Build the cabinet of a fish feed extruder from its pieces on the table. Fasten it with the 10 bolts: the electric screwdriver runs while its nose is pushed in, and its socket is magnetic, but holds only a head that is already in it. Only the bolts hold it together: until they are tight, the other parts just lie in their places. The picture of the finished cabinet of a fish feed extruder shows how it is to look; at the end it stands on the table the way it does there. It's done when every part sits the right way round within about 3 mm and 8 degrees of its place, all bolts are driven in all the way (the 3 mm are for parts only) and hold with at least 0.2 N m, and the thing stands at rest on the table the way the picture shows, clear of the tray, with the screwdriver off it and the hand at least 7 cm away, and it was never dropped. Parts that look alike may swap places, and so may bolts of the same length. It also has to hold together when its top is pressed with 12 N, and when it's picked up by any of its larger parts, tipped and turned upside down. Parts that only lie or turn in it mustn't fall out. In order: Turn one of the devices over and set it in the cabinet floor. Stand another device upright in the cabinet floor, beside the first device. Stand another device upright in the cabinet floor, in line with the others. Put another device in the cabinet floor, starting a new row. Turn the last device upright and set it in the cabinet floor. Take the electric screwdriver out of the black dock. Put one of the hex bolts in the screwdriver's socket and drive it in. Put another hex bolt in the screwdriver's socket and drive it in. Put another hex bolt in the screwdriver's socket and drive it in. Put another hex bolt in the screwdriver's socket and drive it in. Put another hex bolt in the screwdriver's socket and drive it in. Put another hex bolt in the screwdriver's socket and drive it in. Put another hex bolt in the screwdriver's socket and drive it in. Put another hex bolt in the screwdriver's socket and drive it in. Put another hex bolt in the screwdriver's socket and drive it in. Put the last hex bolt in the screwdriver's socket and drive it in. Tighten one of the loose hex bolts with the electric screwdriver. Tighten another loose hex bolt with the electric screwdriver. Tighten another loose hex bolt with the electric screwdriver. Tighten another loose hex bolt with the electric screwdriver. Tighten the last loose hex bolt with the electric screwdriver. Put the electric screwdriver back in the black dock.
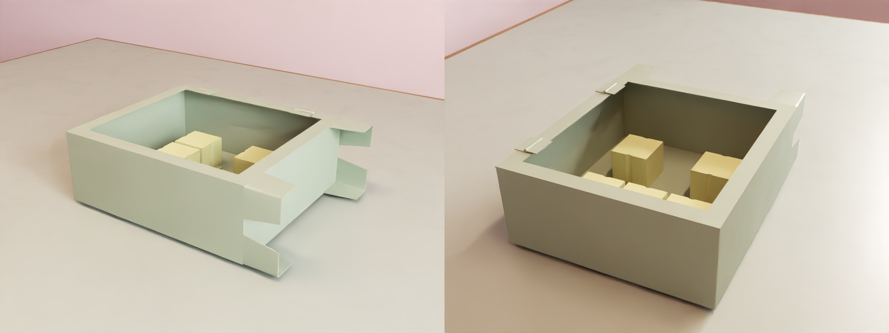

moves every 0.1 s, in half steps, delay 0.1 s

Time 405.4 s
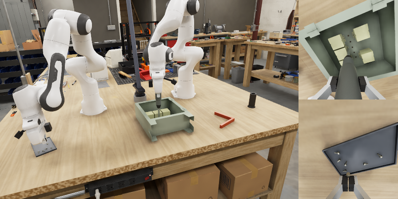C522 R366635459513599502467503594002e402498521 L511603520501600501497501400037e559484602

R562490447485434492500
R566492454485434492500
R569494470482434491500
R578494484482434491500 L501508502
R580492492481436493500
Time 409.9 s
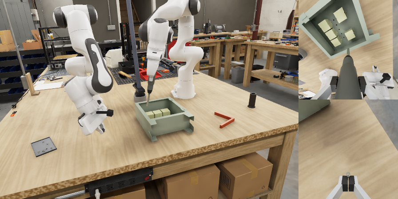C522 R439626460541591490476500403002e407491532 L501573498478597506482502402037e560484600

L455522404500516531500
L455520407499516533500
L457518406499514535500
L458518407499514535500e484564414
L461516405497514534500
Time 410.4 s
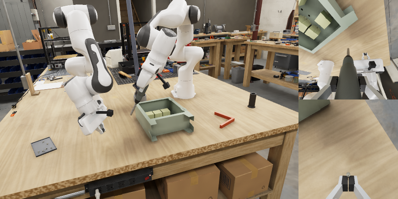C522 R439626460541591490476500403002e407491532 L490579473453587512467496406037e554496576

L458520407496512532500
L457524413495510531500
L456530435496508527500
L459530461496506520500
L466526484498502513500
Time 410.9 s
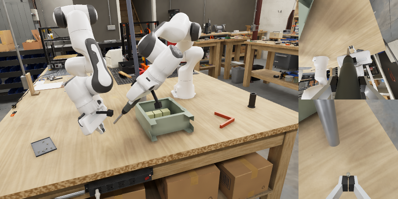C522 R439626460541591490476500403002e407491532 L479585452435574517459484410037e551518555

L476518497
L488510502
hold
L498498501
hold
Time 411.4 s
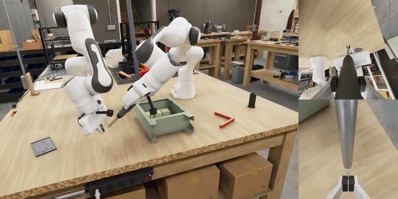C522 R439626460541591490476500403002e407491532 L475589451432572516459482410037e550523552

hold
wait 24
L500500500500502503500
L497504500495504504500
L494508500490510503500
L487514503483518504500
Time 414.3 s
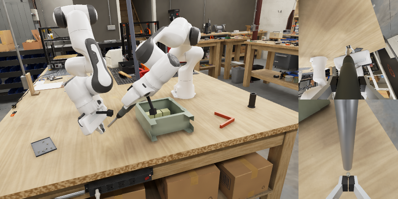C522 R439626460541591490476500403002e407491532 L474590451432571516458480411037e550524552

L485520504475524505500
L484520506478522505500
L488516505484516503500
R498498501 L491510502491508502500
L494504502
